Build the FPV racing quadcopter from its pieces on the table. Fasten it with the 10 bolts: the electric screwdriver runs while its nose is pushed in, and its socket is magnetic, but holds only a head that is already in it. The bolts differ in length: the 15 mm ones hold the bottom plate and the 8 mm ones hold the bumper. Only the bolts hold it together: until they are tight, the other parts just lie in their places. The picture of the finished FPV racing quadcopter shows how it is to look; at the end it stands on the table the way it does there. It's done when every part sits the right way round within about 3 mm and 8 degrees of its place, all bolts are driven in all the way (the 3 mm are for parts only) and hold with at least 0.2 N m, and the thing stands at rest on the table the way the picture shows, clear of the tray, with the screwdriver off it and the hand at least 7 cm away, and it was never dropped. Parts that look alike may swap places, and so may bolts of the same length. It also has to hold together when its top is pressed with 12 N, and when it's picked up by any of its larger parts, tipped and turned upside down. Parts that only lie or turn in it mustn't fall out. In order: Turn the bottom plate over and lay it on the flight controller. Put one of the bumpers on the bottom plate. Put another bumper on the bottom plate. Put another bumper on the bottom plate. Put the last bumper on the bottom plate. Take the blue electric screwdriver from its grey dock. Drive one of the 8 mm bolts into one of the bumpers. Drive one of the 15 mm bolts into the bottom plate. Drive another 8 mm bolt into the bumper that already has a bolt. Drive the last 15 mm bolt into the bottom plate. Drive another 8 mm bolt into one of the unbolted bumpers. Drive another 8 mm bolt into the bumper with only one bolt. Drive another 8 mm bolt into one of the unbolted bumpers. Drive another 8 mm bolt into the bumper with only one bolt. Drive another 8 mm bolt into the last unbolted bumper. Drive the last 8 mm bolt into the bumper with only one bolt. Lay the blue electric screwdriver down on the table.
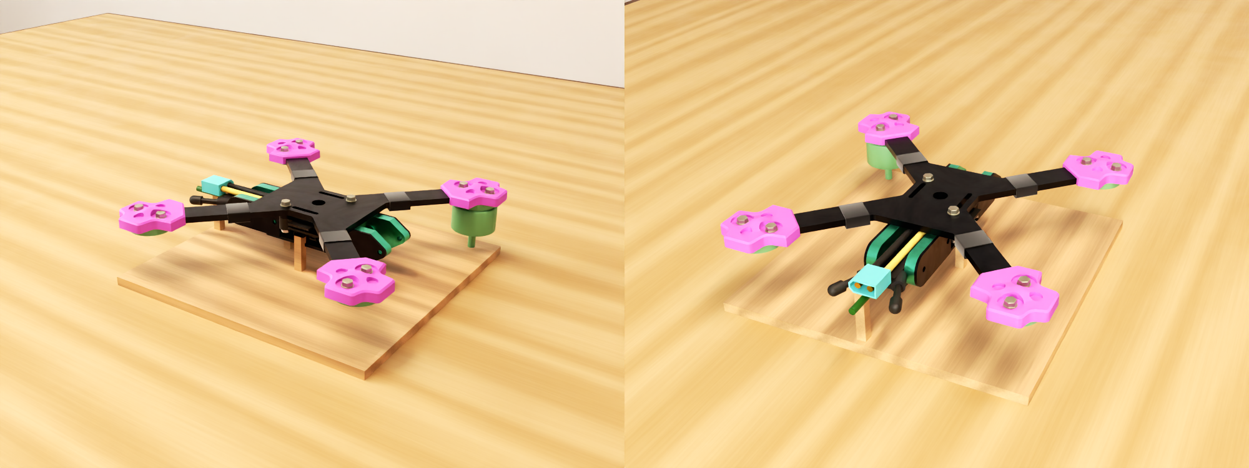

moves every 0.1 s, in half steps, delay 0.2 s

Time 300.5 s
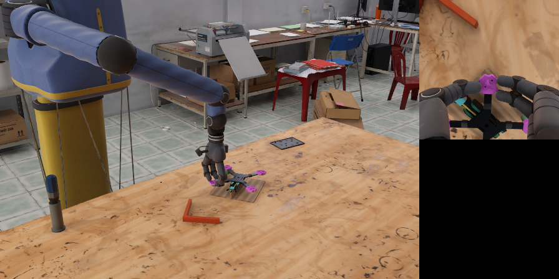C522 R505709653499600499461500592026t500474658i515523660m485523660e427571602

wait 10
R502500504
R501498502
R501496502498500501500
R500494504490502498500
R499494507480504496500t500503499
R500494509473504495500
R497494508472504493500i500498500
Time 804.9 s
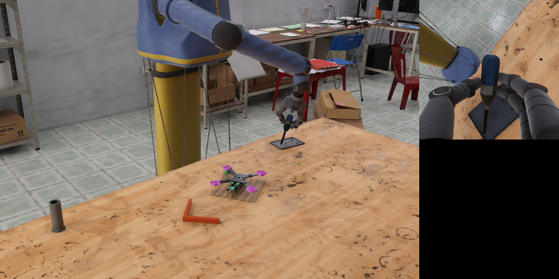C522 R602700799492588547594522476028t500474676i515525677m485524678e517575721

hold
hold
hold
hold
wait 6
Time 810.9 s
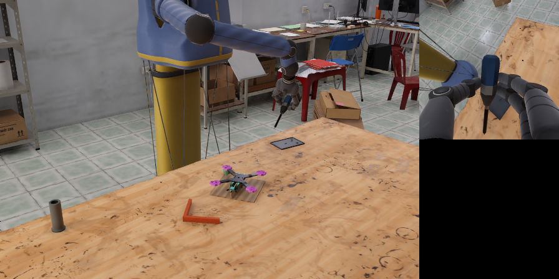C522 R592666785513581558588517456028t500474676i515525677m485524678e483566705

R447460426514522487500e354510479
R445470422514524487500
R445482422512524488500
R442492421512524488500e361520502
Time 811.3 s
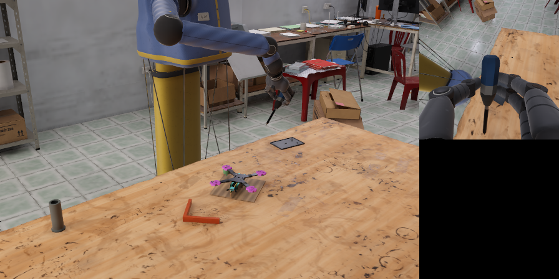C522 R583659771529574560582513444028t500474676i515525677m485524678e452566700

R446492420511524486500
R445498418508524485500
R445500418508526485500e377514521
R443500419508526485500
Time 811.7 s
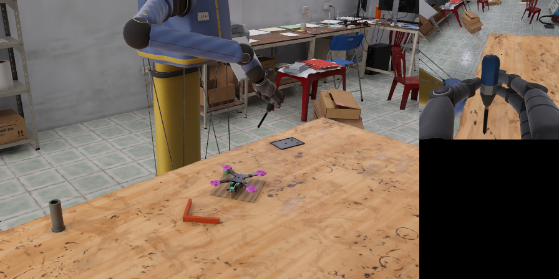C522 R572658753546566559572510431028t500474676i515525677m485524678e424571702

R443498419508526485500
R446502420508524485500m500482494
R445502422506524484500e405506533
R443500423506526484500
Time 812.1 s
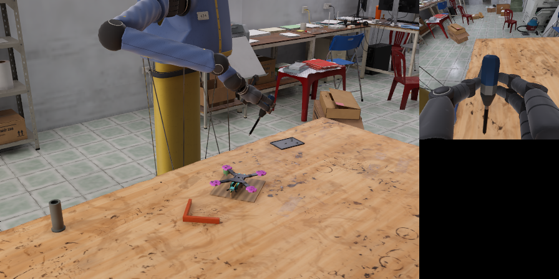C522 R560659735563557552559508420028t500474676i515525677m485524678e401573708

R439498425506526484500
R441498424505526482500
R444500425503526483500e431498536
R441500424503526483500
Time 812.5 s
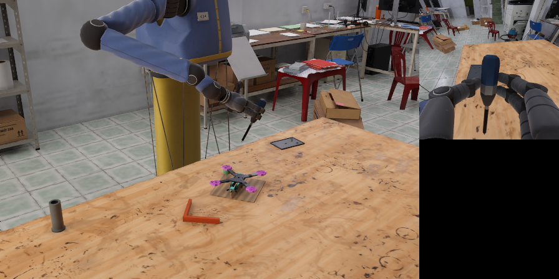C522 R547659716580546539542504410028t500474676i515525677m485524678e382573716

R442498421502526481500
R442502417502526481500
R444500416502526481500
R444498420500526482500
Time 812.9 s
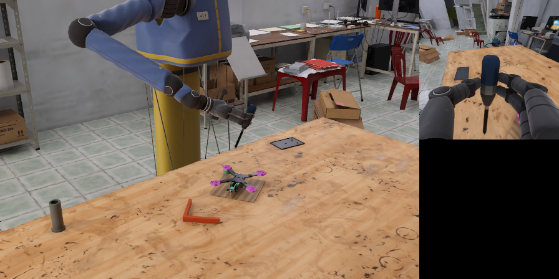C522 R536659700589536526528502404028t500474676i515524677m485524678e370572723

R440496422500526482500
R440496422500528482500e478500515
R442500421498528483500
R448500421498528483500
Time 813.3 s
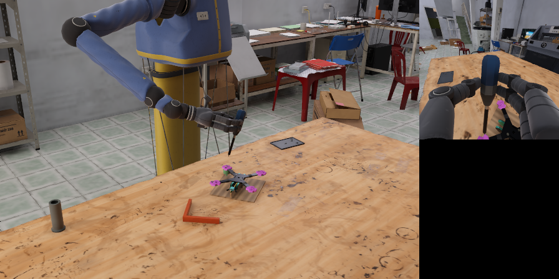C522 R523659682596525509510500400028t500474676i515524677m485524678e363572727

R449502422498526483500
R447500421498526481500
R447502426496526482500
R452506432497526484500
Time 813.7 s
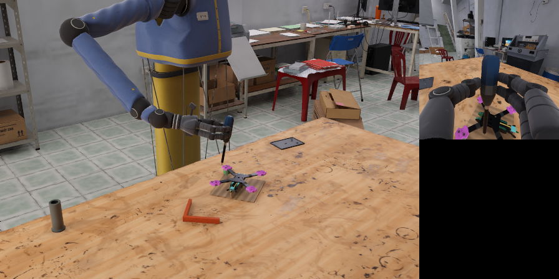C522 R510660662599511489489499401028t500474676i515524677m485524678e362574729

R466516448498522486500e524536491
R484530472497516490500
R497536490497510495500
R504532500
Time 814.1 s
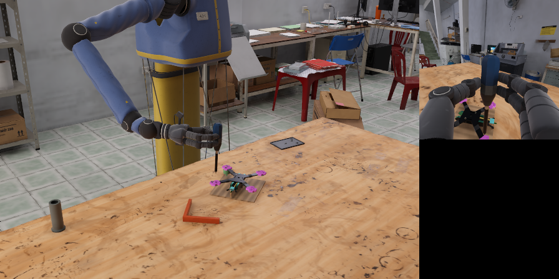C522 R504665652597503476476498403028t500474676i515524677m485524678e364580728

R504518503
R504504505
hold
hold
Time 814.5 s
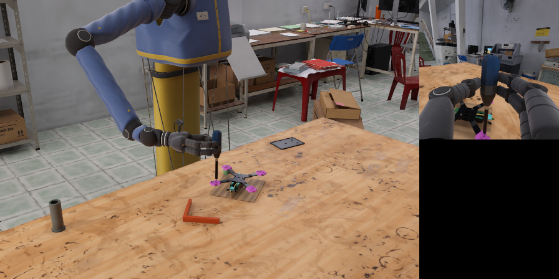C522 R504669652597503475475498403028t500474676i515524677m485524678e367584727

hold
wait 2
R500494504499500498500
hold
hold
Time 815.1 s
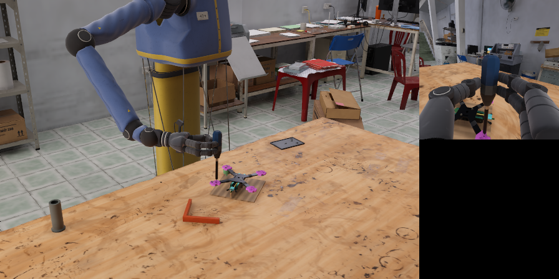C522 R504669652597502475475498403028t500474676i515524677m485524678e367584727

hold
hold
hold
hold
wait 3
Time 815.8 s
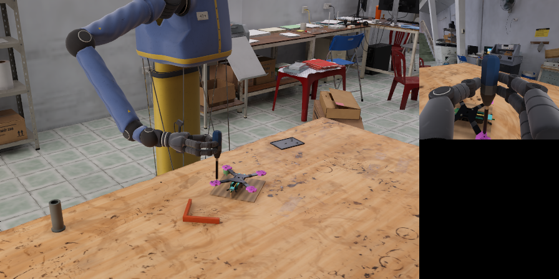C522 R504669652597502474475498403028t500474676i515524677m485524678e367584727

hold
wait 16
R501498502
R501504502
R501506502
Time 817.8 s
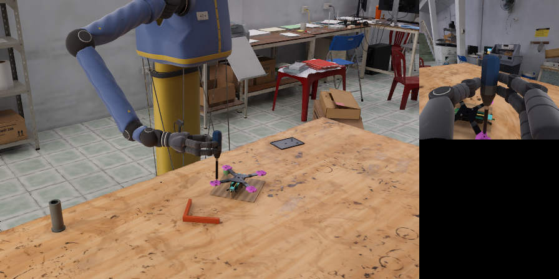C522 R504669652597502475475498403028t500474676i515524677m485524678e367584727

R501504502
R501500502
hold
hold
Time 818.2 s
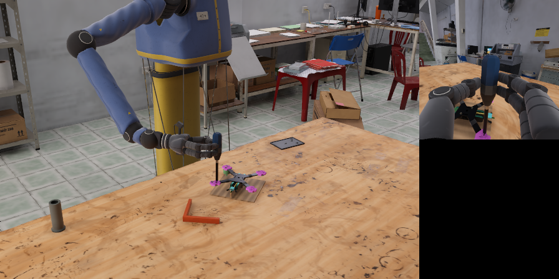C522 R504671652597502475475498403028t500474676i515524677m485524678e368586727

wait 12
R500496504
hold
R501496506
R502496504
R502498504
R501498502
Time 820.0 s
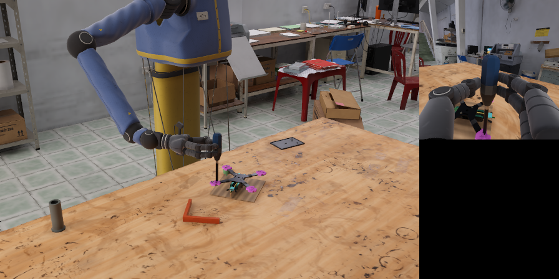C522 R504671652597502474475498403028t500474676i515524677m485524678e368586727

R501498502
R501498502
hold
hold
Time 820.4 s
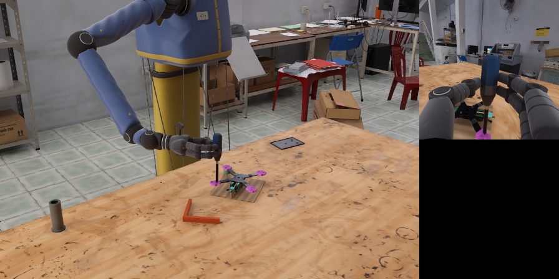C522 R505672652597502475475498403028t500474676i515524677m485524678e369587727

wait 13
R499502503
R499508503
R502512504
R499512503
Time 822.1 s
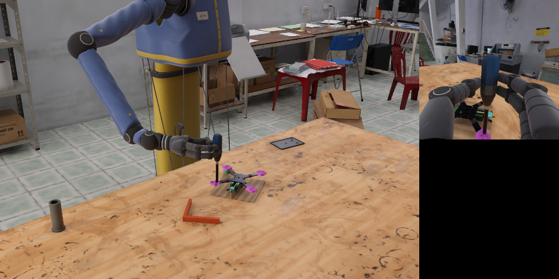C522 R505673652597502475475498403028t500474676i515524677m485524678e369587727

R499508503
hold
hold
hold
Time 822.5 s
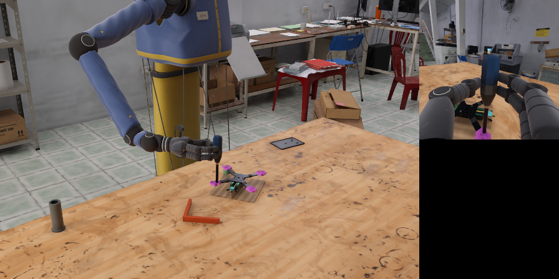C522 R505674652597501475475498403028t500474676i515524677m485524678e370588727

hold
R497506504500500500500
hold
hold
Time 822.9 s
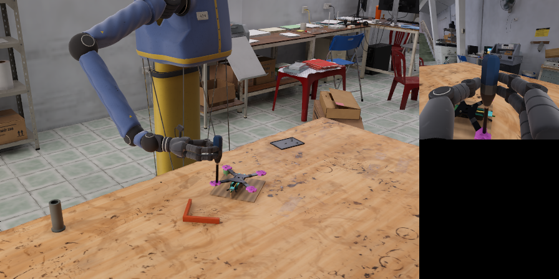C522 R505674652597501475475498403028t500474676i515524677m485524678e370589727

hold
hold
hold
R500506504
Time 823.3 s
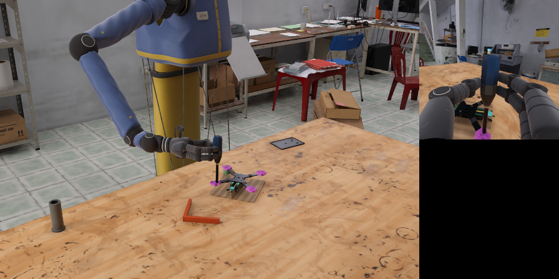C522 R505674652597501475475498403028t500474676i515524677m485524678e370589727

hold
hold
hold
hold
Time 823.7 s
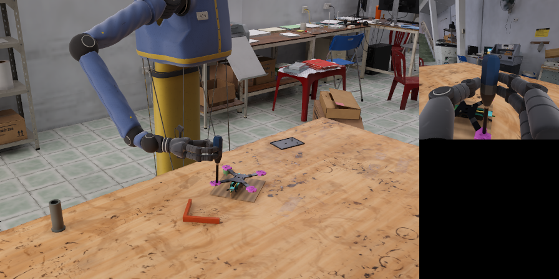C522 R505674652597501475475498403028t500474676i515524677m485524678e370589727

R498506505
hold
hold
hold
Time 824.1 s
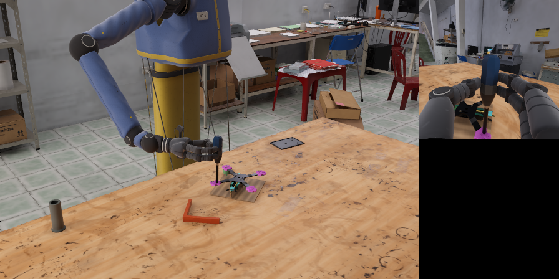C522 R505674652597501475475498403028t500474676i515524677m485524678e370589727

hold
hold
R498506505
hold
